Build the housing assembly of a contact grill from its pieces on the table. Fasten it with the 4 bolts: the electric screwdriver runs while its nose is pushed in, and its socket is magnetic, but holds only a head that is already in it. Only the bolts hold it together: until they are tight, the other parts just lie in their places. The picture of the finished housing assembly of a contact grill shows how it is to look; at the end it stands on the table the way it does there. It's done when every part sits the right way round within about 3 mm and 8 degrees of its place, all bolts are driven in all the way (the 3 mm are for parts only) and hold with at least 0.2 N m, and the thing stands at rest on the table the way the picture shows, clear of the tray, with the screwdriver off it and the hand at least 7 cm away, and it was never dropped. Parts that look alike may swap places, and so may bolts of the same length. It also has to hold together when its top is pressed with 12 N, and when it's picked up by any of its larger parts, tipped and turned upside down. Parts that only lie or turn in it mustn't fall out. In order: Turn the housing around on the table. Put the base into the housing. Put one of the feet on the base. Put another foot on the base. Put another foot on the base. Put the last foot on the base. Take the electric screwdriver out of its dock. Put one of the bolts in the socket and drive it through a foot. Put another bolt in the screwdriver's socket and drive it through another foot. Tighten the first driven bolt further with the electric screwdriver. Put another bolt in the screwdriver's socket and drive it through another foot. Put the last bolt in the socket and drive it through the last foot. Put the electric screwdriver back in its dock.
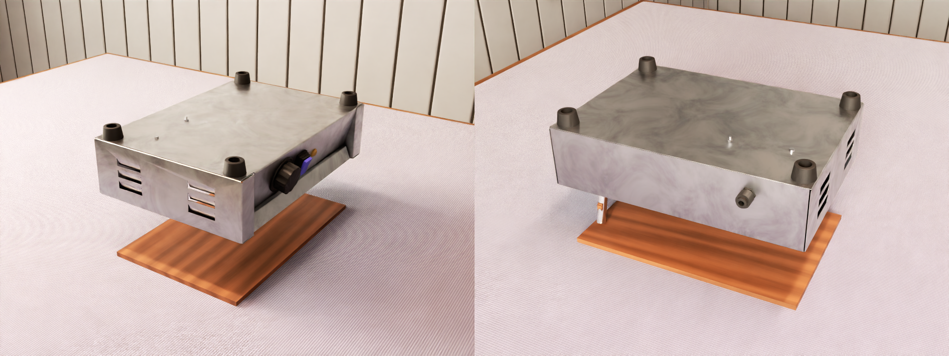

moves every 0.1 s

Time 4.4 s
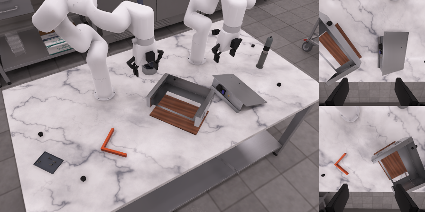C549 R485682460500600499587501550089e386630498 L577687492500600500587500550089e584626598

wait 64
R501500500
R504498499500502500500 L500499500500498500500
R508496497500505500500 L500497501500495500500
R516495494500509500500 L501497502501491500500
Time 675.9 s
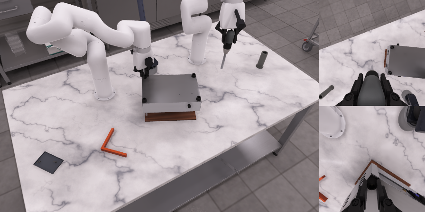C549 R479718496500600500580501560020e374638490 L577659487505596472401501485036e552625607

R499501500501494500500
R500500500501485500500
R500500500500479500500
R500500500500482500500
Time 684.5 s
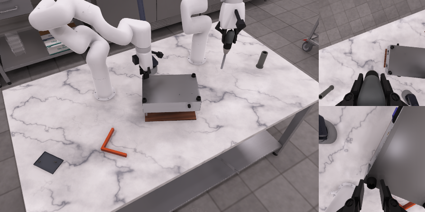C549 R479718496499600500545501411033e375636507 L577659487505596472401501485036e552625607

R500500500500514500500
hold
R500500500500500500500
R500500501
hold
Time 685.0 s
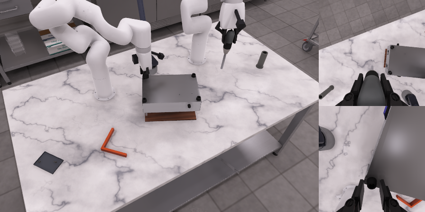C549 R479718496499600501537501407033e375636508 L577659487505596472401501485036e552625607

hold
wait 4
R500500500500500500467
hold
hold
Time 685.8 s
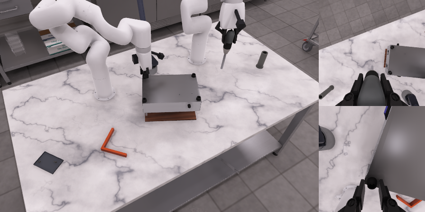C549 R479718496499600501538501407025e375636508 L577659487505596472401501485036e552625607

hold
hold
hold
hold
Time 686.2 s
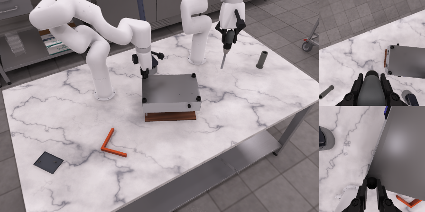C549 R479718496499600500538501407020e375636508 L577659487505596472401501485036e552625607

hold
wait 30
R500500500500499500500
R500500500500491500500
R500500500500481500500
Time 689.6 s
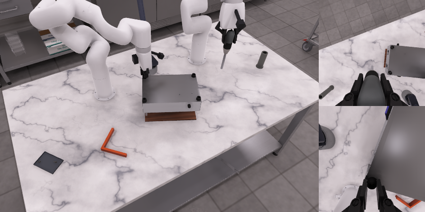C549 R479718496499600500542501409020e375636508 L577659487505596472401501485036e552625607

R500500500500478500500
R500500500500486500500
hold
R500500500500498500500
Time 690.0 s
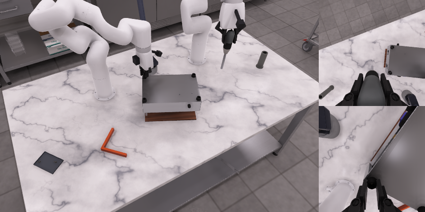C549 R479717496499600500559501419019e375636505 L577659487505596472401501485036e552625607

hold
R500500500501498500500
R499500500501491500500
R499500500500482500500
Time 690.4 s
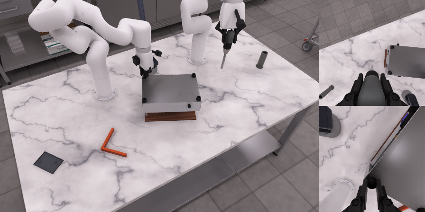C549 R479717496499600501563501423019e375636504 L577659487505596472401501485036e552625607

R500501500500477500500
R500501500500485500500
R500501500500494500500
hold
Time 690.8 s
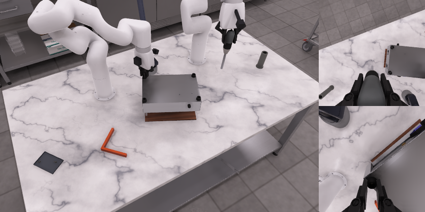C549 R479717496499600500578501438019e375636502 L577659487505596472401501485036e552625607

R500501500500499500500
R500501500500498500500
R500501500500491500500
R499500501500483500500
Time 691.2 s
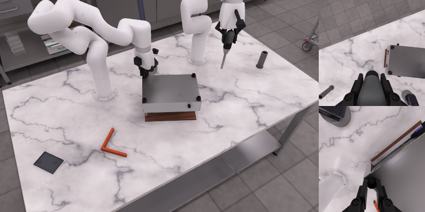C549 R479717496499600500581501442019e375636501 L577659487505596472401501485036e552625607

R499500501500478500500
R500500501500484500500
hold
hold
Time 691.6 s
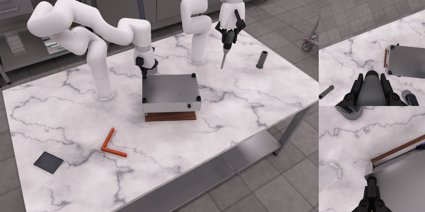C549 R479717496499600500592501460000e374637499 L577659487505596472401501485036e552625607

R499502500
R499502500500499500500
R499502500500493500500
R499500500500484500500
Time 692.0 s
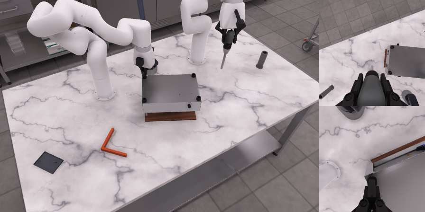C549 R479717496499600500594501465000e374637498 L577659487505596472401501485036e552625607

R499500500500479500500
R501500500500506500500
R501500500
R501500500500507500500
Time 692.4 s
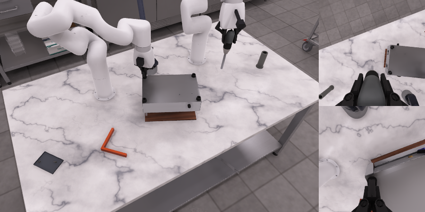C549 R479717496499600500594501467000e374637498 L577659487505596472401501485036e552625607

hold
hold
R500500500500500500533
hold
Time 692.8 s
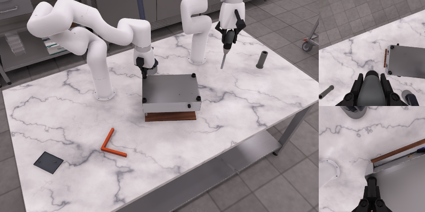C549 R479717496499600500594501467000e374637498 L577659487505596472401501485036e552625607

hold
hold
hold
hold
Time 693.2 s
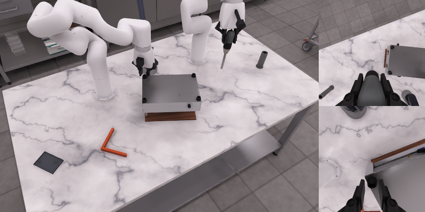C549 R479717496499600500594501467034e374637498 L577659487505596472401501485036e552625607

hold
hold
hold
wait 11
R500500500500503500500
